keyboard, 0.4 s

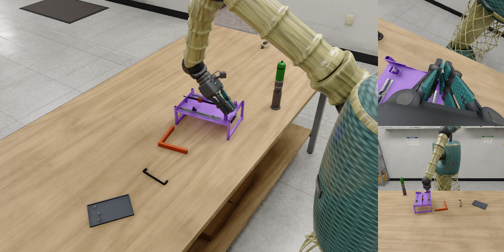R 137 807 1166, 61 73 -32, -46 0 -89, 6. Base. Camera 946, -2 61 79, 100 3 0

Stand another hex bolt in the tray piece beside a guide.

> w2 x1
